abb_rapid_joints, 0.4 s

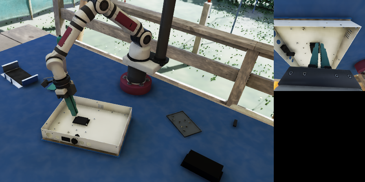R joints 17 46 95 2 59 -152, 395 -64 44, -9 27 -96, -96 -28 1, 6. Camera 969 546 768, -71 -39 -58, -54 84 9
MoveAbsJ [17.4,46.3,94.7,2.2,58.7,-152.0], vmax, fine, tool0;
g_MoveTo 6.0;

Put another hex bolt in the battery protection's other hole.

MoveAbsJ [17.2,47.3,93.8,2.7,58.2,-151.9], vmax, fine, tool0;
g_MoveTo 0.0;
